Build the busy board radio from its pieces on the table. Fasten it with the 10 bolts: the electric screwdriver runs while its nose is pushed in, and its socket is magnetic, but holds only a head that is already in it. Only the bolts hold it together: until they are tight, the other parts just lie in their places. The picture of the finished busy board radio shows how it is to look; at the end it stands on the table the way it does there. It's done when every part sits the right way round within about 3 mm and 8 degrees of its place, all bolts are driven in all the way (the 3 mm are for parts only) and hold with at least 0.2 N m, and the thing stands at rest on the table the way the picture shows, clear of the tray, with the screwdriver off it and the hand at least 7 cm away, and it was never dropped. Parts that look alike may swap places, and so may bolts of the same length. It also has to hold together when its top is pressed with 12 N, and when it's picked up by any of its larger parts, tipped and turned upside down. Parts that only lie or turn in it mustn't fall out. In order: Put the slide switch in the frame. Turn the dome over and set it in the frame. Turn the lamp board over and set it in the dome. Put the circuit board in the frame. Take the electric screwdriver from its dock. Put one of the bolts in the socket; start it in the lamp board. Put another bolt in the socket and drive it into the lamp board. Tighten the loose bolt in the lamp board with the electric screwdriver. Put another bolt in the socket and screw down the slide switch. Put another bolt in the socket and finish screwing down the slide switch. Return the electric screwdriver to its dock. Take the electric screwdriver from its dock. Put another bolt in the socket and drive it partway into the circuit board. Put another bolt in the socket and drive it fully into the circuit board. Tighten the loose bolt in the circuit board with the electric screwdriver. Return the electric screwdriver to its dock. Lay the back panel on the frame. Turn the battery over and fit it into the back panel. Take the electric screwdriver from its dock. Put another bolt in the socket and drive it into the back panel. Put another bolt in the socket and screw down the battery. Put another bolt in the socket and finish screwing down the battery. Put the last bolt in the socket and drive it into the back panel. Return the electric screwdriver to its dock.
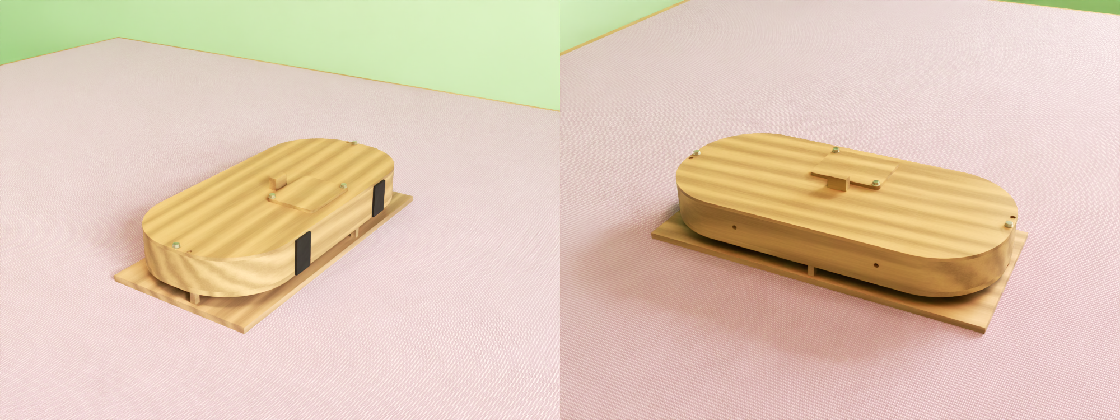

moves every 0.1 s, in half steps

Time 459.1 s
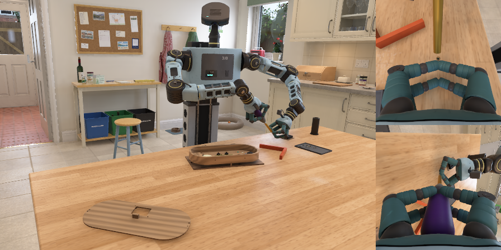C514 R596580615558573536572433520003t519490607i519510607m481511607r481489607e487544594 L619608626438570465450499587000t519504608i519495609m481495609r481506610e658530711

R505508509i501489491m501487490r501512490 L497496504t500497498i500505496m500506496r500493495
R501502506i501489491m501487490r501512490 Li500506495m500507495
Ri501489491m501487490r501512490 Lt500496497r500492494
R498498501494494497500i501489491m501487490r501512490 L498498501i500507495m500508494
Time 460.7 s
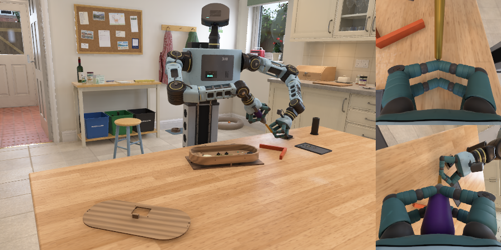C514 R596581616559572536578438498003t519490607i519510607m481511607r481489607e488546595 L619608627438570465450499587000t519504608i519496609m481495609r481505609e658529711

R498498501555564529500i501489490m501487490r501512490 Lt500491493i500514488r500485487
R498500501522526511500t500509494i501489491m501487490r501512490 Lm500514487
R498498501482480489500i501489491m501487490r501512490 Li500514487
R499500503454446475500i501489491m501487490
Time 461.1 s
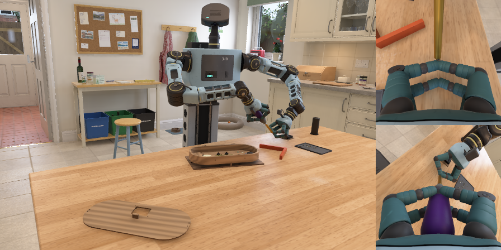C514 R597581616559571537580447472003t519490607i519510607m481511607r481489607e488548595 L619608627438570465450499587000t519504608i519496609m481496609r481505609e658529711

R498500501440430467500i501488490m501487490r501512490
R498500501441434469500i501488490m501487490r501512490e505484493
R498500501460456479500i501488490m501487490r501512490 Lt500492493i500512489m500513489r500487488
R499498503480478488500i501489490m501487490r501512490
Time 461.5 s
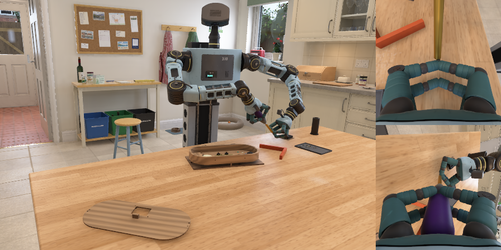C514 R597581616559573536572433517003t519490607i519510607m481511607r481489607e488546594 L619608627438570465450499587000t519504608i519496609m481496609r481505609e658529711

R498498501i501489490m501487490r501512490
Ri501488490m501487490r501512490
Ri501488490m501487490r501512490
R497498502i501488490m501487490r501512490
Ri501488490m501487490r501512490
Ri501488490m501487490r501512490
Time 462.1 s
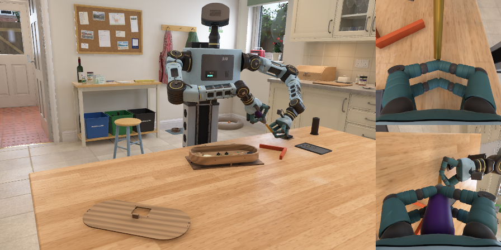C514 R596581616559573536571433519003t519490607i519510607m481511607r481489607e488545594 L619608627438570465450499587000t519504608i519496609m481495609r481505609e658529711

R498498501i501488490m501487490r501512490
Ri501488490m501487490r501512490
Ri501488490m501487490r501512490
Ri501488490m501487490r501512490
Ri501488490m501487490r501512490
R497496502i501488490m501487490r501512490
Ri501488490m501487490r501512490
Ri501488490m501487490r501512490
Rt500509493i501488490m501487490r501512490
R497498499i501488490m501487490r501512490
Ri501488490m501487490r501512490
Ri501488490m501487490r501512491
Ri501488490m501487490r501512491
